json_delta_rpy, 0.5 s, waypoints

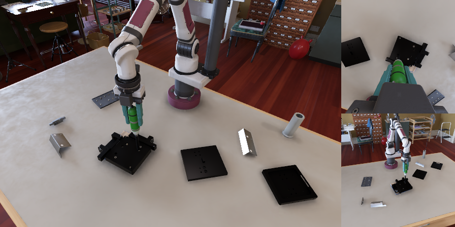R 398 59 191, 1 -1 -100, 42 -91 1, 31. Camera 693 424 652, -59 -43 -68, -60 80 1

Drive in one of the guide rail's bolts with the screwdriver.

{"arm": {"position": {"x": 0.2, "y": 0.1, "z": -6.7}, "grip": 0.01}}
